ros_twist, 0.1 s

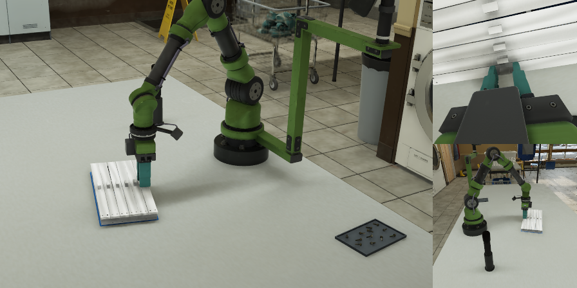R 366 94 800, 1 0 -100, -26 -97 0, 30. Camera 950 1445 1538, -47 -79 -40, -87 50 3

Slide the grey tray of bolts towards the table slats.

twist: {linear: {x: 0.000, y: 0.000, z: 0.040}, angular: {x: 0.00, y: 0.00, z: 0.00}}
gripper: {position: 0.030}
